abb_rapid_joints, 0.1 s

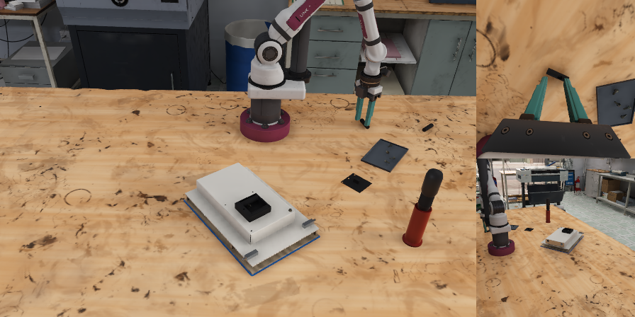R joints -96 36 122 -6 25 144, -34 336 26, 0 1 -100, 82 57 0, 33. Camera 1276 -46 815, -80 -3 -60, -4 100 0
MoveAbsJ [-95.6,35.8,121.7,-6.0,25.3,144.1], vmax, fine, tool0;
g_MoveTo 33.3;

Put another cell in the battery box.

MoveAbsJ [-95.6,37.0,119.8,-6.0,26.4,143.7], vmax, fine, tool0;
g_MoveTo 33.7;
